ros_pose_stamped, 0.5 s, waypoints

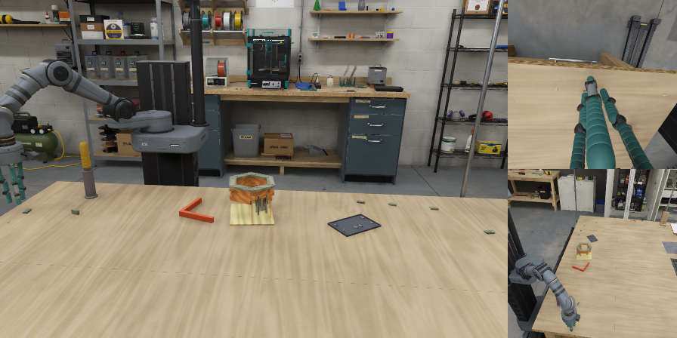R 527 -363 48, 0 0 -100, -68 -73 0, 32. Base. Camera 1681 571 595, -94 -8 -33, -9 100 0
pose: {position: {x: 0.5268, y: -0.3633, z: 0.0481}, orientation: {x: 0.931, y: -0.365, z: 0.000, w: 0.002}}
gripper: {position: 0.0322}
base: {forward: 0.0000, left: 0.0000, turn_left: 0.000}

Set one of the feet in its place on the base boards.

pose: {position: {x: 0.5287, y: -0.3611, z: 0.0421}, orientation: {x: 0.937, y: -0.349, z: 0.004, w: 0.000}}
base: {forward: 0.0002, left: -0.0005, turn_left: 0.000}
